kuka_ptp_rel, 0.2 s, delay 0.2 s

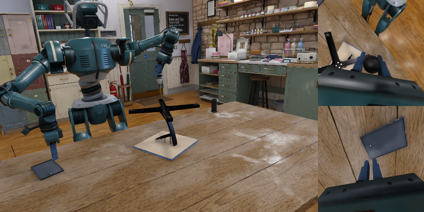R joints 43 49 -56 87 -118 84 116, 471 -319 79, 0 0 -100, -100 -7 0, 10. L joints 127 61 -125 104 -49 91 75, 368 272 353, -34 -28 -90, -63 78 0, 34. Torso joints 460. Base. Camera 1445 -339 515, -84 47 -27, 50 86 -6

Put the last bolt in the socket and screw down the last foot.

R: PTP_REL {A1 -1.34, A2 -1.18, A3 1.32, A4 -2.95, A5 -1.07, A6 -1.10, A7 9.67}
L: GRIP(0.0)
